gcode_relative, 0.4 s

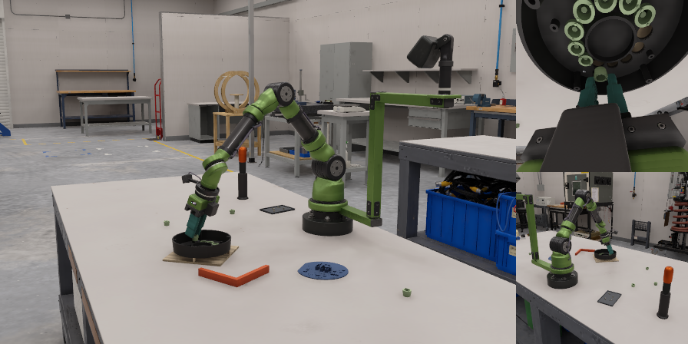R 479 32 58, 22 -30 -93, 80 60 0, 19. Camera 932 1552 513, -39 -90 -17, -92 40 0

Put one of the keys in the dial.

G91 G1 X0.2 Y-0.3 Z-7.1 A0.0 B0.0 C0.0 S11.2
